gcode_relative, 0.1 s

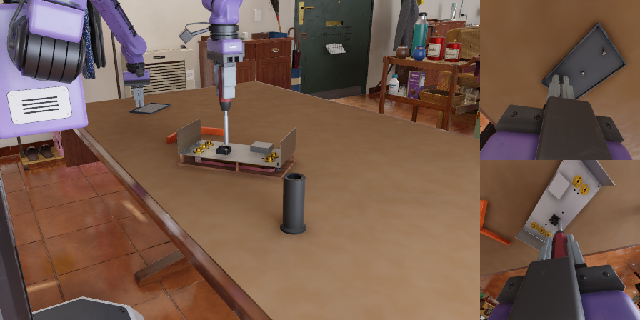R 449 -164 950, 0 1 -100, -5 -100 -1, 28. L 429 531 790, 1 3 -100, 95 -30 0, 7. Base. Camera -7 -1072 1155, 45 82 -35, 88 -48 -2

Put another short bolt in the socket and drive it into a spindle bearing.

T1 G91 G1 X0.0 Y0.0 Z0.0 A0.0 B0.0 C0.0 S0.0
T2 G91 G1 X0.0 Y0.0 Z0.0 A0.0 B0.0 C0.0 S8.3
